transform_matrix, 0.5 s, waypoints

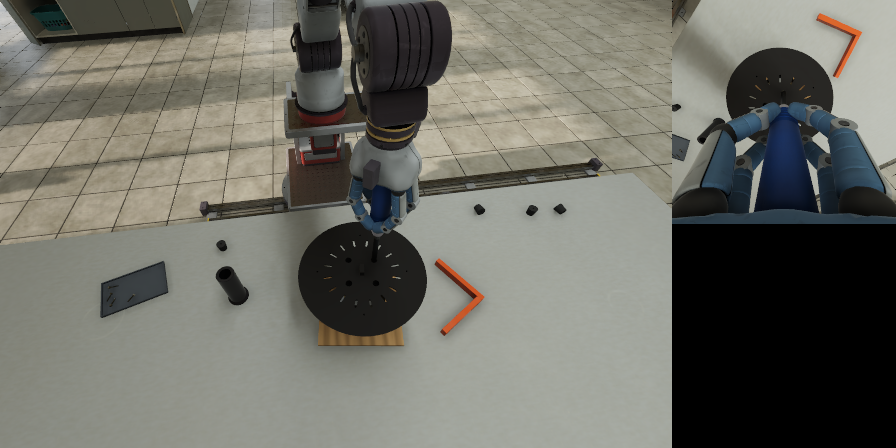R 929 43 288, 5 -1 -100, 64 77 2, 7, tips 19 -11 145, 18 12 145, -18 6 145, -18 -5 146. Base. Camera 1235 -56 672, -62 6 -78, 13 99 -3
matrix: -0.766 0.641 0.046 0.929 0.642 0.767 -0.010 0.043 -0.042 0.022 -0.999 0.288; gripper: 0.007; thumb: 0.019 -0.011 0.145; index: 0.018 0.012 0.145; middle: -0.018 0.006 0.145; ring: -0.018 -0.005 0.146
base: 0.000 0.000 0.000

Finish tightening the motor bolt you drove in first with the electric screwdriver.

matrix: -0.766 0.641 0.046 0.929 0.642 0.767 -0.010 0.043 -0.042 0.021 -0.999 0.282; gripper: 0.000; thumb: 0.017 0.006 0.137; index: 0.025 -0.015 0.129; middle: -0.010 -0.013 0.134; ring: -0.010 0.015 0.134
